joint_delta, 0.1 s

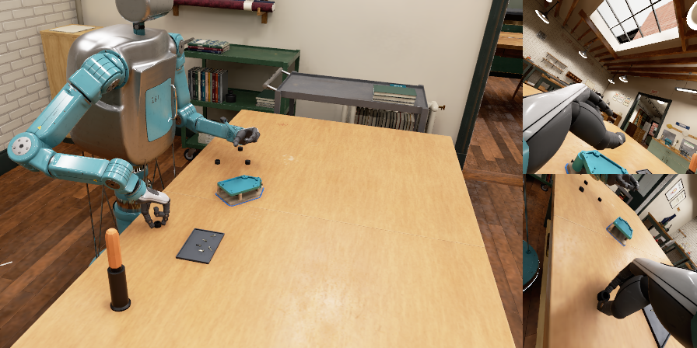R joints -30 40 26 120 74 -64 -49, 298 -370 15, 0 0 -100, 71 71 0, 9, tips 15 30 125, 15 65 126, 6 44 64. L joints 8 11 -18 95 122 -39 -37, 451 11 155, 0 -100 0, -91 0 -43, 24, tips 15 -19 124, 15 -74 125, 7 -44 74. Torso joints 279. Base. Camera 870 -1420 783, -21 87 -45, 97 26 4

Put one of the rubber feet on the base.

R501500497498498500501512t500491500i500509500m500499505 L500500500500500501500499t500500500i500500500m500500500 B500500500
